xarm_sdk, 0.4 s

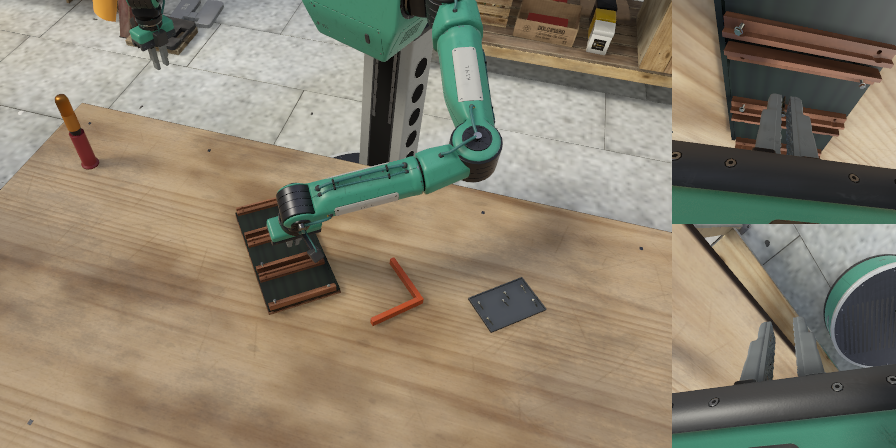R 431 -440 159, 0 0 -100, -100 5 0, 18. L 623 237 81, -18 -28 -94, 86 -51 -1, 6. Base. Camera 1186 827 1122, -49 -40 -77, -64 77 0
right.set_servo_cartesian([430.9, -440.2, 159.3, -180.0, -0.2, -92.9])
right.set_gripper_position(140)
left.set_servo_cartesian([623.3, 236.5, 81.0, -179.3, 19.6, 59.8])
left.set_gripper_position(47)
base.move(0.0, 0.0, 0.0)

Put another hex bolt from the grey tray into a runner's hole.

right.set_servo_cartesian([430.8, -440.8, 159.3, -180.0, -0.2, -92.9])
left.set_servo_cartesian([657.4, 161.0, 74.7, -179.8, 30.9, 59.9])
left.set_gripper_position(29)
